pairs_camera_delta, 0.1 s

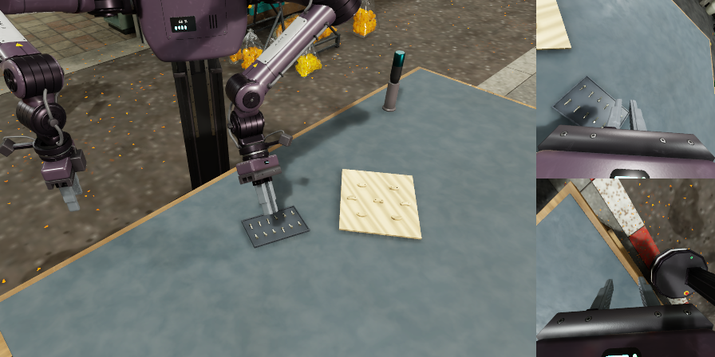R -423 42 924, 1 77 64, -23 -62 75, 44. L 4 71 986, 26 97 2, -54 17 -83, 13. Base. Camera 772, -1 -77 -64

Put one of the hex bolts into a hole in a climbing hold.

R: position x=+1 y=+0 z=+0 rotation rx=-0.1 ry=+0.0 rz=+0.0 | L: position x=+10 y=+0 z=+9 rotation rx=-2.4 ry=+12.6 rz=-1.9 | base forward=+0 left=+0 turn_left=+0.0
